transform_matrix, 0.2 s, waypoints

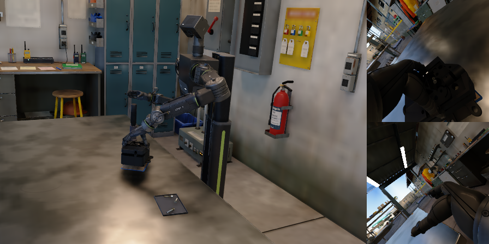R 359 -502 151, 76 64 6, 63 -76 16, 81, tips 13 -11 103, 17 86 105, 3 90 105, -10 90 102, -24 88 86. L 445 410 96, 2 -2 -100, -93 37 -3, 81, tips 13 15 101, 18 -94 102, 4 -94 103, -11 -94 101, -24 -87 86. Base. Camera 650 1998 699, -25 -93 -28, -97 24 6
right matrix: -0.154 0.629 0.762 0.359 0.084 -0.760 0.644 -0.502 0.985 0.163 0.064 0.151; gripper: 0.081; thumb: 0.013 -0.011 0.103; index: 0.017 0.086 0.105; middle: 0.003 0.090 0.105; ring: -0.010 0.090 0.102; little: -0.024 0.088 0.086
left matrix: -0.371 -0.928 0.025 0.445 -0.928 0.371 -0.021 0.410 0.011 -0.031 -0.999 0.096; gripper: 0.081; thumb: 0.013 0.015 0.101; index: 0.018 -0.094 0.102; middle: 0.004 -0.094 0.103; ring: -0.011 -0.094 0.101; little: -0.024 -0.087 0.086
base: 0.000 0.000 0.000

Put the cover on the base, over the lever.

right matrix: -0.146 0.634 0.760 0.359 0.084 -0.757 0.648 -0.502 0.986 0.158 0.057 0.151; gripper: 0.080; thumb: 0.013 -0.011 0.104; index: 0.017 0.089 0.104; middle: 0.004 0.090 0.105; ring: -0.011 0.090 0.102; little: -0.023 0.087 0.087
left matrix: -0.379 -0.925 0.023 0.445 -0.925 0.379 -0.014 0.410 0.004 -0.026 -1.000 0.092; thumb: 0.010 0.003 0.103; index: 0.018 -0.078 0.106; middle: 0.004 -0.090 0.103; ring: -0.011 -0.090 0.102
base: 0.000 -0.001 0.000
